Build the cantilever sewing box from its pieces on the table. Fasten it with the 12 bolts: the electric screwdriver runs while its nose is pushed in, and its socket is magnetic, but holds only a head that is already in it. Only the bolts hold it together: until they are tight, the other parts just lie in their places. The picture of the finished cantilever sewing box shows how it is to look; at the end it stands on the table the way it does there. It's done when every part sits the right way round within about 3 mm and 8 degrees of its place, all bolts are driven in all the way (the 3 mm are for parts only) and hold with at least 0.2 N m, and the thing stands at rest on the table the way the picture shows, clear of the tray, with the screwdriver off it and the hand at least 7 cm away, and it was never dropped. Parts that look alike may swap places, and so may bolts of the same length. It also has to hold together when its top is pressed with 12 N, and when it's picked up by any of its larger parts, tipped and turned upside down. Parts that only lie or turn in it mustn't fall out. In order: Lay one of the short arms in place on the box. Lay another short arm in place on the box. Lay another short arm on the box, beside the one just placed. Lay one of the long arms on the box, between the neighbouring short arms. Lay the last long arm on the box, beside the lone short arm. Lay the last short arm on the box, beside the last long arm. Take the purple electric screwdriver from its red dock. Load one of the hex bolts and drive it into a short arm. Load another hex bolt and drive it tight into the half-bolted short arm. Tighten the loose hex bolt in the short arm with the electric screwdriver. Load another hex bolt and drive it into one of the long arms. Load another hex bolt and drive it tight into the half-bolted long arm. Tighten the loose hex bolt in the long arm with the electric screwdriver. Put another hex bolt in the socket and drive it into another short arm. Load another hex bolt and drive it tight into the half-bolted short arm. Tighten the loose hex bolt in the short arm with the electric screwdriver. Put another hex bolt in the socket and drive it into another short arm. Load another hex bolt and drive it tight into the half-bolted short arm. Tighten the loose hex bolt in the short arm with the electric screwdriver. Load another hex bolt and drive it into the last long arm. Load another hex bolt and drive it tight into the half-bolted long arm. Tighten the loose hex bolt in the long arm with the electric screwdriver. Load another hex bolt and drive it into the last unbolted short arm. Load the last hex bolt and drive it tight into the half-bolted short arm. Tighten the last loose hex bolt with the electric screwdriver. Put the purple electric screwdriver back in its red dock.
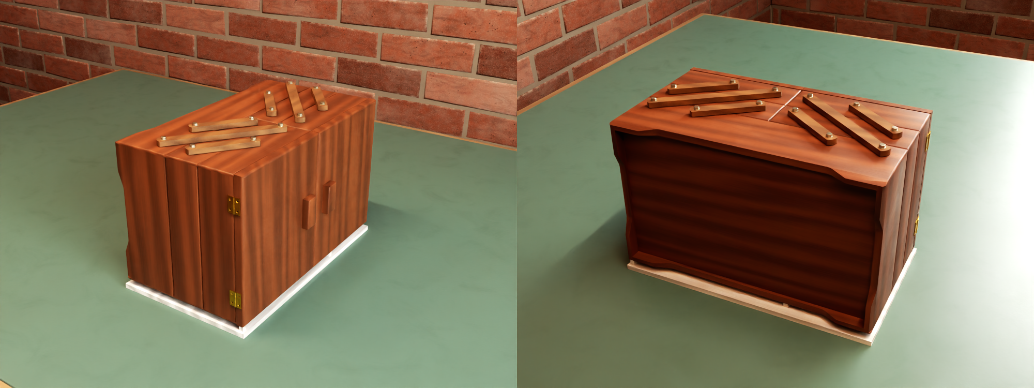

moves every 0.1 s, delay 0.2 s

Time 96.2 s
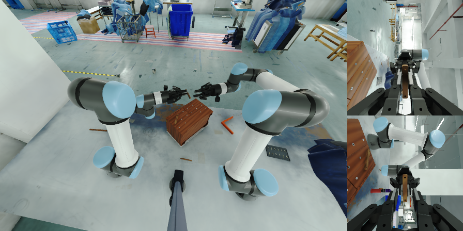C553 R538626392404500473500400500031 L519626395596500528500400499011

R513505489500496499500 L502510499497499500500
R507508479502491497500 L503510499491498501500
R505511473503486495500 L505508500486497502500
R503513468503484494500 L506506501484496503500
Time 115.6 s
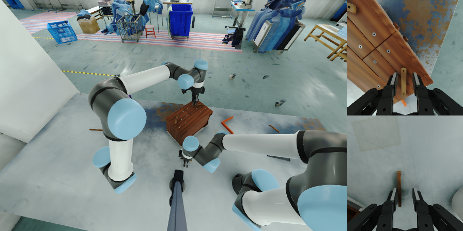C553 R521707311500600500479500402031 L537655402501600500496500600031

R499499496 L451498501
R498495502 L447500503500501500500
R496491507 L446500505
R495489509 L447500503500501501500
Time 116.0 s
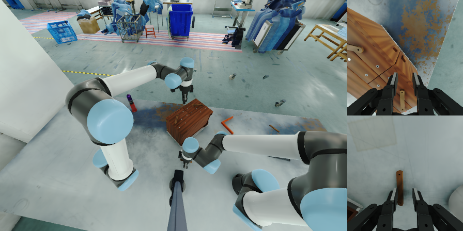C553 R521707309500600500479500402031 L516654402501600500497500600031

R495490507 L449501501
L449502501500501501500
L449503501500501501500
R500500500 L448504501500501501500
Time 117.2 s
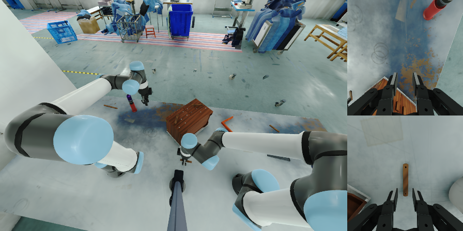C553 R519703312500600500479500402031 L447659403502600500502500600031

L448509492500501502500
L450511490
L452514489499501501500
L453515488
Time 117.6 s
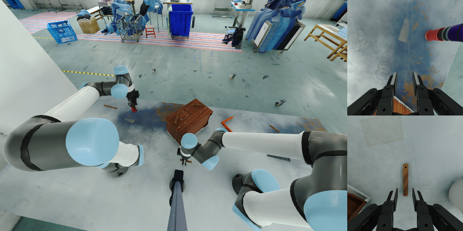C553 R519703312500600500479500402031 L425663399501600500503500600031

L453515488500501501500
L451516487
L451517487500501501500
L452515488
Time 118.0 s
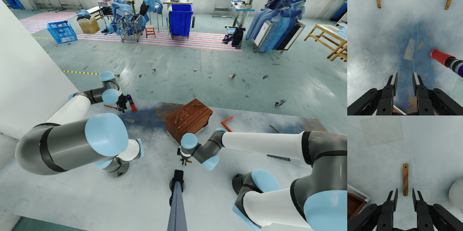C553 R519703312500600500479500402031 L404670394501600500505500600031

L454513489
L453515488500501502500
L453517486
L452518485499501501500
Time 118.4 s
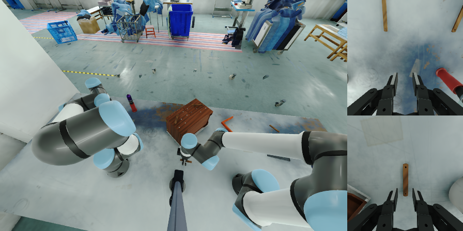C553 R519703312500600500479500402031 L384677389502600500506500600031

L452516486
L451517486500501501500
L451518486
L454518487500501501500
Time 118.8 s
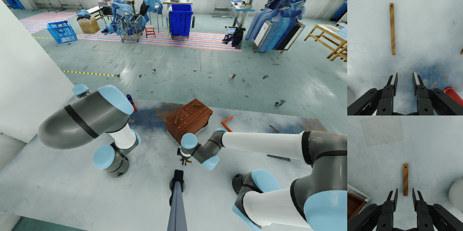C553 R519703312500600500479500402031 L363684382501600500507500600031

L457518488
L463516491500501502500
L471515493
L480514495500501501500
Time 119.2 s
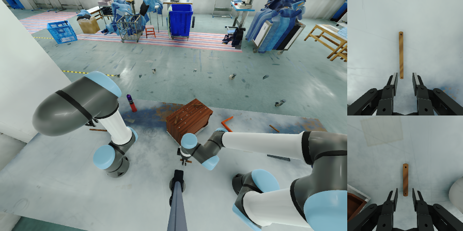C553 R519703312500600500479500402031 L344692377501600500509499600031

L487513497
L493508499
hold
hold
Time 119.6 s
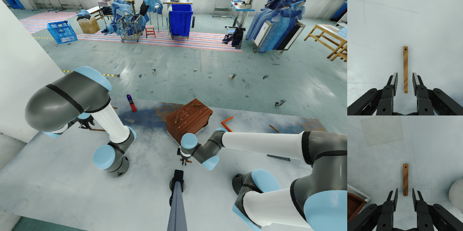C553 R519703312500600500479500402031 L336697375501600501510499600031

hold
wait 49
R501501500500500500494
R505504499
R508508499
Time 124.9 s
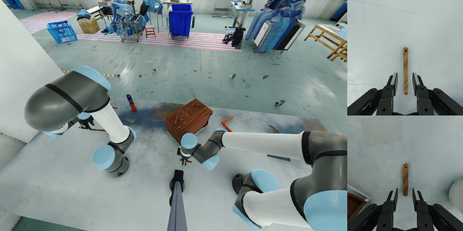C553 R519703312500600500479500402031 L336698375500600501510499600031

R508511498
R505513498
R502512498
R500509499
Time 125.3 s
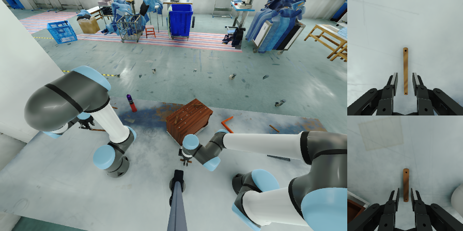C553 R522706312500600500479500402025 L336698375500600501510499600031

hold
R500501500
R500500500500500500476
hold
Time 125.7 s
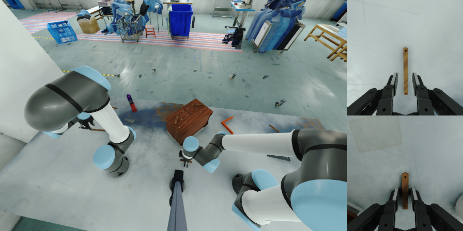C553 R522710311500600500479500402025 L336698375500600501510499600031

hold
hold
hold
hold
hold
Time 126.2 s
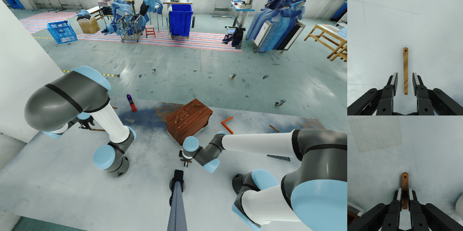C553 R522710311500600500479500402011 L336698375500600501510499600031

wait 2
R500494500
R500485500
R501475502500499500500
R503467504499498500500
R504461507499497499500
R503456511500497499500
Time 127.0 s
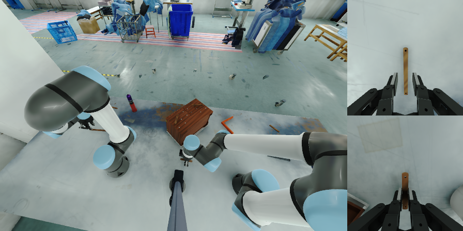C553 R522704312499600500480500402011 L336698375500600501510499600031

R503455514500497499500
R503453516500497499500
R503454518499497499500
R504455519499497499500
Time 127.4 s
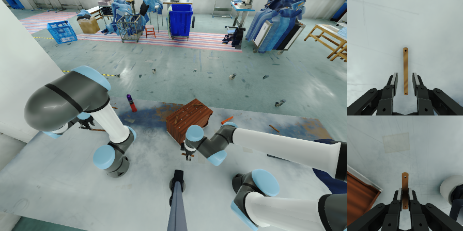C553 R524686316499600500484500401011 L336698375500600501510499600031

R506455524500497499500
R508458529500497499500
R509465535499497499500
R509470541500497500500
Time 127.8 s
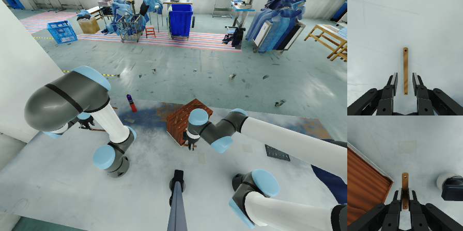C553 R526665324499600500489500401011 L336698375500600501510499600031

R510479543500497500500
R512487544500497499500
R512494546500497499500
R512499550501497500500
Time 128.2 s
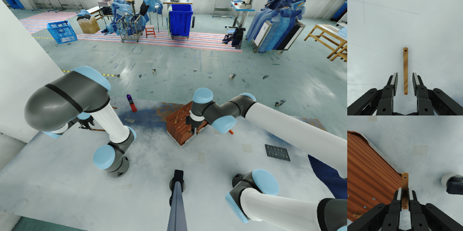C553 R530653341499600499494499400011 L336698375500600501510499600031

R512503548501497500500
R512505545501497500500
R510506540501497500500
R509506534501497500500
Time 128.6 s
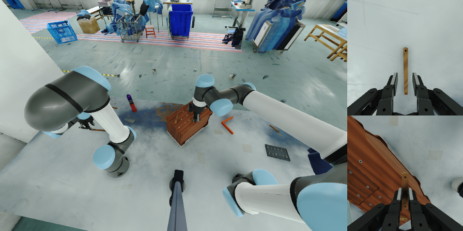C553 R535651361499600499498499400011 L336698375500600501510499600031

R508505527500497499500
R507505521501497500500
R505506514501498500500
R503506508
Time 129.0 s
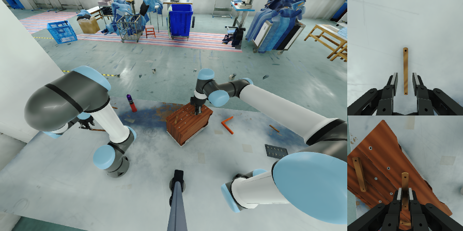C553 R539654376500600499503499400011 L336698375500600500510499600031

R502505503
hold
R500501500
hold
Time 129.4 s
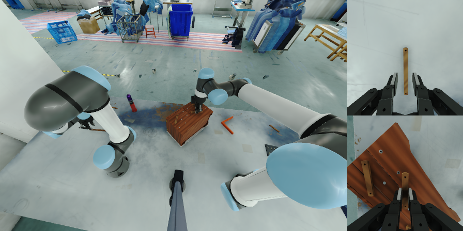C553 R541656381500600499505499400011 L336698375500600501510499600031

R500500500
hold
hold
hold
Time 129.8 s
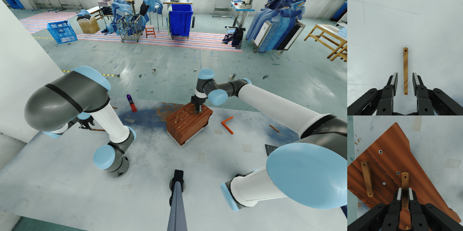C553 R541656381500600500505500400011 L336698375500600501510499600031

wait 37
R500500501
R500502505
R500504508
R500507508
R500509506
R500509503
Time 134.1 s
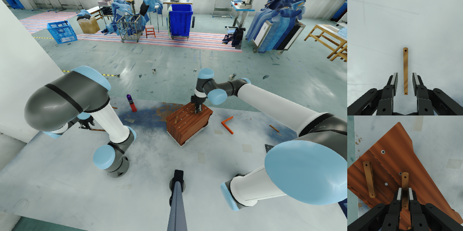C553 R541657382500600499504499400011 L336698375500600501510499600031

R500506501
hold
hold
hold
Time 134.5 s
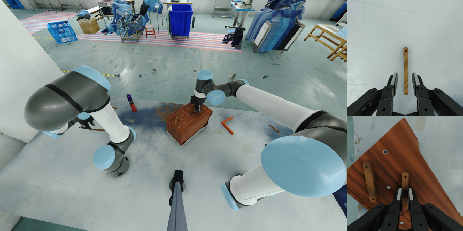C553 R541660384500600500505500400011 L336698375500600501510499600031

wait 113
R500501500500500500515 L503502500499500500494
R500501500500500500508 L509506500
L515511499
L519514498
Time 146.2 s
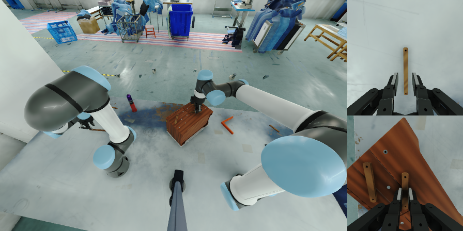C553 R541660384500600500504500400014 L336698375500600500510500600024

L519517498
L514517499501499500500
R500498500 L508515500
R500495500 L503512500
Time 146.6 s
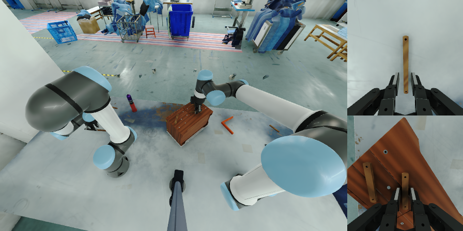C553 R541661384500600500505500400019 L344704374500600500510500600025

R500490500500500500511 L501509501
R500485499500500501500
R499484499503500504500 L500500500500500500476
R499488500507500508500
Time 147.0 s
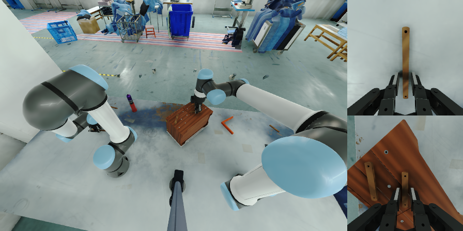C553 R541659384500600500504500400030 L346709374500600500509500600025

R499492500509500511500
R500492500510500513500
R499490500511500513500
R499490500512500512500
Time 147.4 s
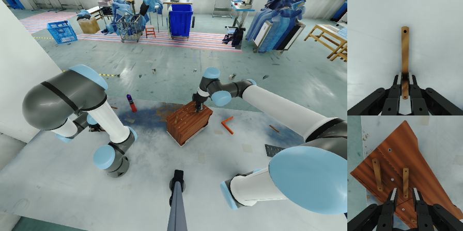C553 R541653384489599508504509400030 L346709374500600500509500600011

R499490499512499512500 L501495500
R499490498512498512500 L503485501500500498500
R499489498513498511500 L510476503500500494500
R498490498513498510500 L521472504500501488500
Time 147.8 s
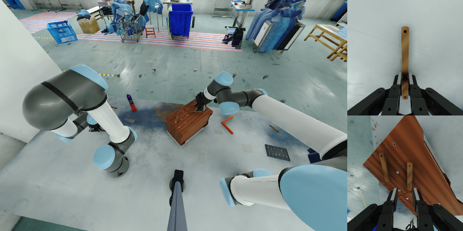C553 R540649384471593524501526403030 L346709374501600500509500600011

R498490498513497510500 L533472506500501484500
R498489497513497510500 L542472508499500482500
R499489497514497510500 L547473509498499482500
R500489497514496509500 L550476508496499482500
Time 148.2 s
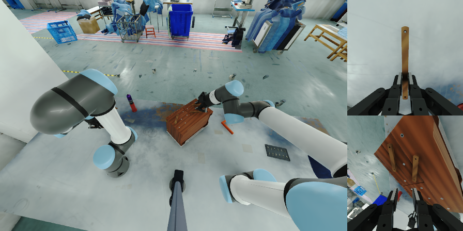C553 R539644383456581540499544410030 L355698376515599501509498600011

R500491498514496508500 L550478507495499482500
R499491498514496508500 L549478506494499482500
R498491498514495507500 L550477506493499483500
R498491499515495506500 L550478507491498484500
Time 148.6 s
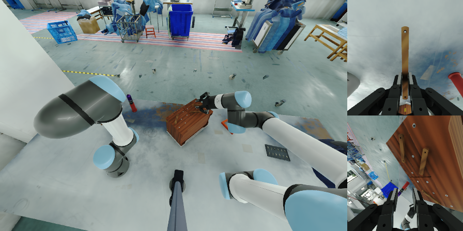C553 R539639382445564553497562421030 L375687379538592496508501600011

R498492499515494506500 L551478507490498484500
R499493499515494506500 L553478507489498485500
R499492499515494505500 L552478507489498486500
R498493499515494504500 L551479508487498487500
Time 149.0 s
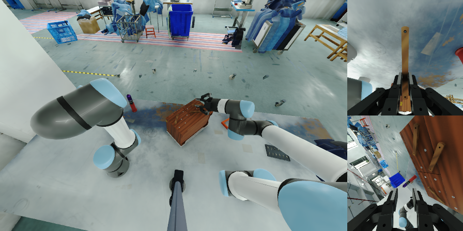C553 R539635381435547560496577436030 L397678382557581487507512599011

R498493499515494504500 L548480508487498488500
R498493499515494503500 L548479507487497488500
R498493499516493503500 L549479507486497489500
R498494500515493502500 L548480507485498491500
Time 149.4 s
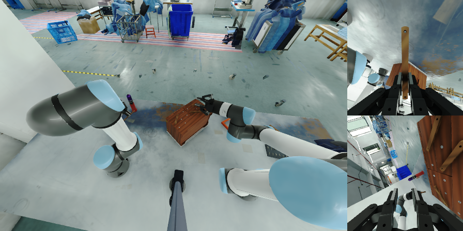C553 R538632380428529563496589455030 L419668385570567475508528596011

R497495500515493501500 L549480506484498492500
R497495501516493501500 L548480506484498492500
R497497501516493500500 L548480507484498493500
R496498502515493499500 L548481508483497494500
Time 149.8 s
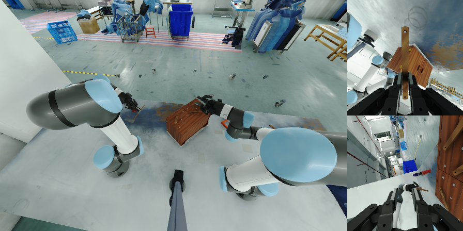C553 R537629379422513561498597476030 L440659388578551464509547588011

R495498503512495500500 L548481508483497495500
R493498504507497500500 L547481507483498496500
R493499504 L547481507483498497500
L548481506483498497500
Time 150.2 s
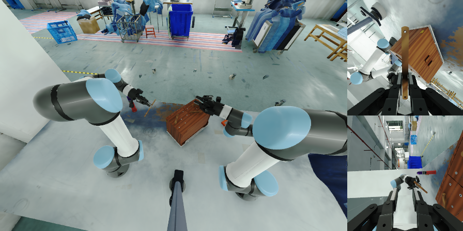C553 R535627379417502556500600497030 L461651390582536456511567574011

L549481506483499498500
L549481507483499499500
L550481508482499500500
L548480509482499501500
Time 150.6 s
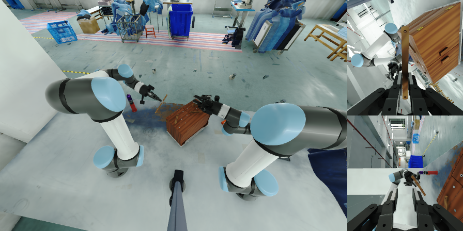C553 R534627380416501555500600499030 L481642393584522450512582556011

L547480509483499501500
L544482508483499502500
L541484506482499503500
L536488504483499503500
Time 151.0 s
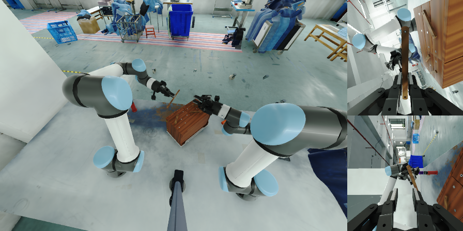C553 R534627380416501555500600499030 L502633397583512446509594534011

L529492501484499503500
L523494500485500504500
L517497499489500503500
L511500497494500502500
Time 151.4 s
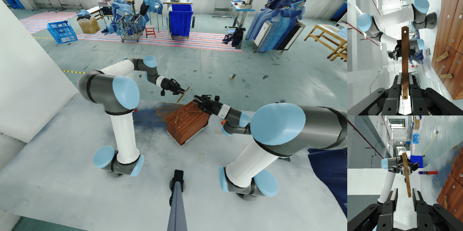C553 R534627380416501555500600499030 L518628398583503445503599510011

L505501497
hold
hold
L500500500
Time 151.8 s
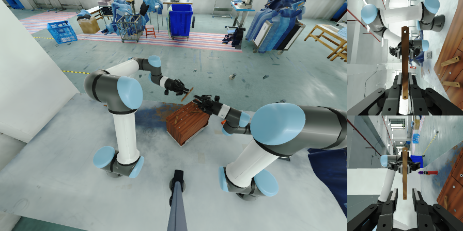C553 R534627380416501555500600499030 L523627397583500445499600500011

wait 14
R500500500500500500494
R497500502
R492501506
R487501508
